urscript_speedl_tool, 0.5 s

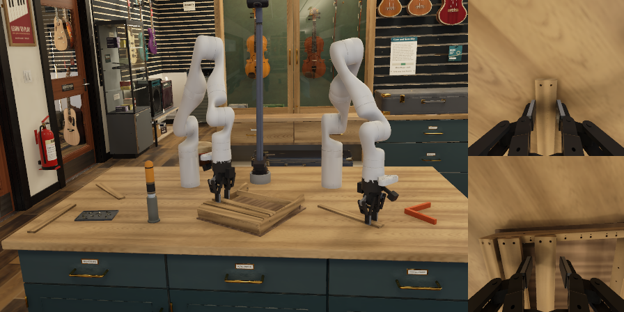R -67 557 1612, -2 100 2, 66 0 75, 44. L 465 605 1455, 0 100 0, -80 0 -60, 31. Camera 633, -1 24 97, 100 4 0

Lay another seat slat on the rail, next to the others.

speedl(in_tool([0.000, 0.000, 0.000, 0.00, 0.00, 0.00]), a=5) # right
rq_move(126) # right
speedl(in_tool([-0.006, 0.001, -0.053, 0.00, 0.00, 0.03]), a=5) # left
rq_move(190) # left
